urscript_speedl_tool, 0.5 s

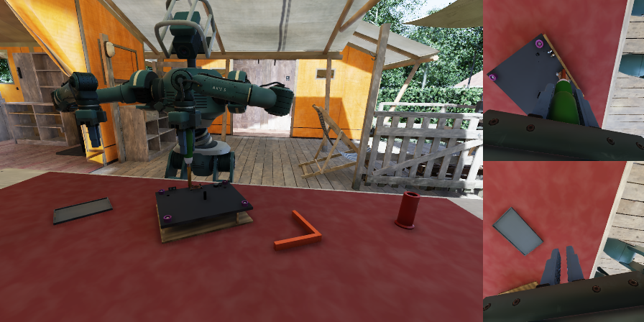R -519 188 783, 1 100 0, -23 1 97, 12. L -173 182 705, 1 100 0, 36 0 93, 34. Base. Camera 370, 1 30 95, 100 -2 0

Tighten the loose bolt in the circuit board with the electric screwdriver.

speedl(in_tool([0.000, 0.000, 0.000, 0.00, 0.00, 0.00]), a=5) # right
rq_move(228) # right
speedl(in_tool([0.000, -0.001, -0.009, 0.00, 0.00, 0.00]), a=5) # left
rq_move(255) # left
set_base([0.000, 0.000, 0.000])
